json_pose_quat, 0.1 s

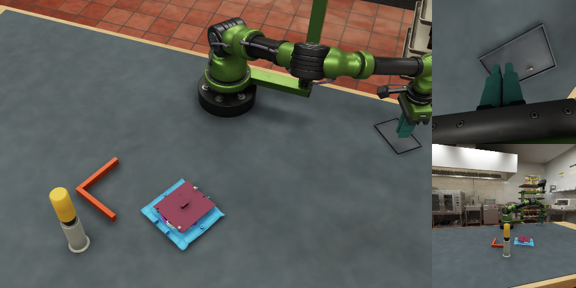R 4 497 47, 0 0 -100, -92 -40 0, 7. Camera 990 333 993, -61 -23 -76, -35 94 0
{"arm": {"position": [0.004, 0.497, 0.047], "rotation": [0.000, 0.838, -0.546, -0.002], "gripper": 0.007}}

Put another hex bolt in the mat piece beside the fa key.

{"arm": {"position": [0.004, 0.497, 0.053], "gripper": 0.005}}
